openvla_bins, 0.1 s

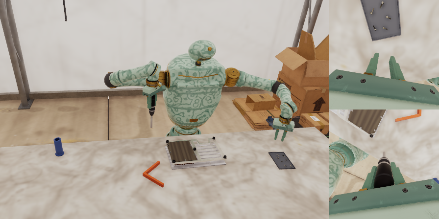R -70 -25 1518, -4 87 49, -56 38 -73, 34. L 689 174 1655, -6 88 48, -94 -21 28, 28. Base. Camera 1013, 4 -87 -49

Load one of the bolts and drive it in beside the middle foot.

128 128 128 128 128 128 0 128 128 128 128 128 128 65 128 143 128
